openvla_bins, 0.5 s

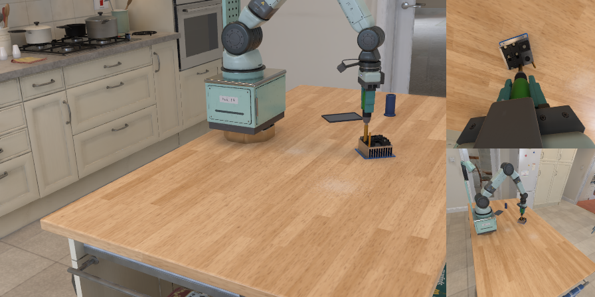R 474 -136 1726, 4 94 34, 0 34 -94, 35. Camera 642, -4 -94 -34

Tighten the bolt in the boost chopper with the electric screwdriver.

128 128 129 128 128 128 67
